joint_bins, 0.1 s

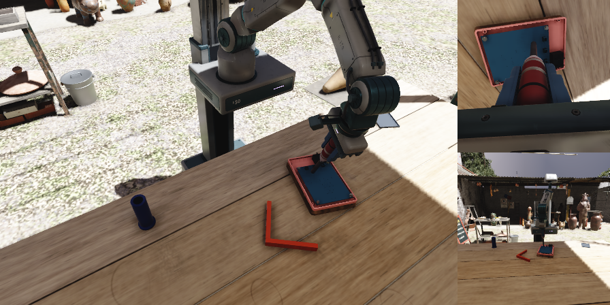R joints -9 49 -27 74 22 82 88, 609 -49 182, -31 10 -94, -90 29 33, 30. Torso joints 506. Base. Camera 940 -530 688, -63 35 -69, 50 87 -2

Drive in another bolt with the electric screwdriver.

123 127 127 128 129 114 132 1 128 128 128 128
